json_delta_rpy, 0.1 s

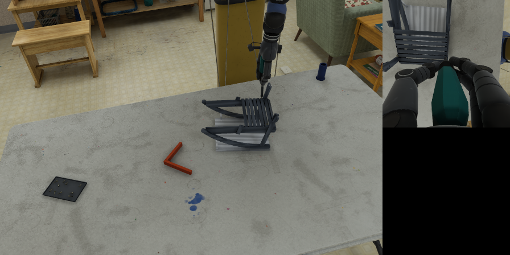R 759 -213 241, -4 -8 -100, -96 27 2, 18, tips 0 -24 176, 15 16 177, -15 18 177. Base. Camera 1867 -725 1038, -74 12 -66, 22 97 -7

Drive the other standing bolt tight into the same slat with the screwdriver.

{"arm": {"grip": 0.02}}
